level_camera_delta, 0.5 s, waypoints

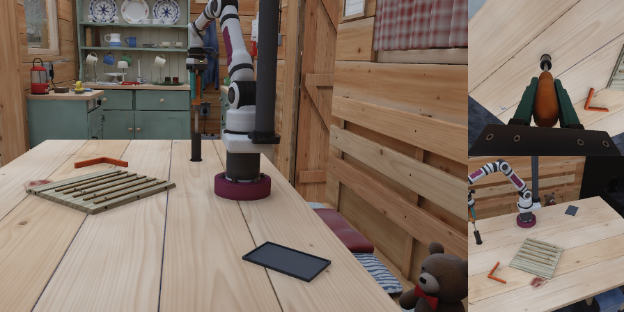R -138 137 1633, 0 100 0, -56 0 -83, 30. Camera 1149, 1 22 98, 100 -2 0

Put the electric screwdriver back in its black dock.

R499564500500500499470
